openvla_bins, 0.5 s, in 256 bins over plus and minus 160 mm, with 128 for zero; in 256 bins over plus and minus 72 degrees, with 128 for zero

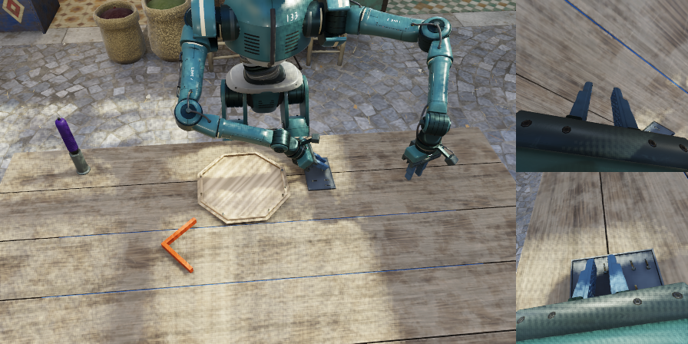R 228 -28 1400, 75 34 56, 16 73 -66, 19. L 496 5 1273, 0 67 75, -90 32 -29, 30. Base. Camera 1064, 0 -67 -75

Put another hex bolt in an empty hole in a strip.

126 138 139 128 128 127 26 128 128 128 128 128 128 69 128 128 128
